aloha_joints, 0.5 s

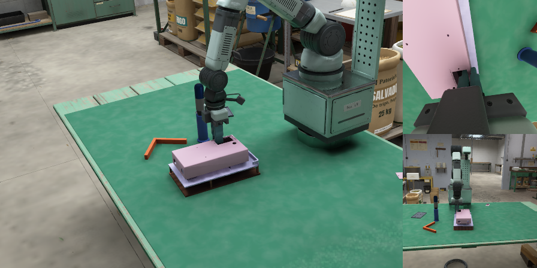R joints 5 44 2 117 -5 19 6, 417 -60 97, -1 -1 -100, -8 -100 1, 8. Camera 1069 1182 854, -38 -80 -46, -88 46 -8
[0.090, 0.773, 0.031, 2.046, -0.095, 0.333, 0.103, 0.08]

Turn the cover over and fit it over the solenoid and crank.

[0.091, 0.783, 0.030, 2.046, -0.090, 0.320, 0.098, 0.00]
